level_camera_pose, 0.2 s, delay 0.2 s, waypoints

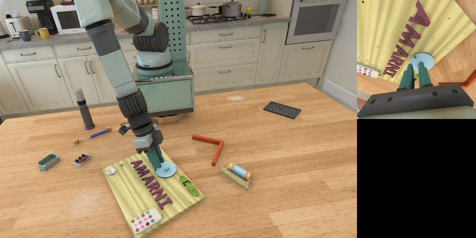R -102 512 537, 24 97 -11, 24 6 97, 16. Camera 575, -4 54 84, 100 7 0
R474628384524597489524506597016

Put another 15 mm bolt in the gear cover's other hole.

R498627385536593487553491584016
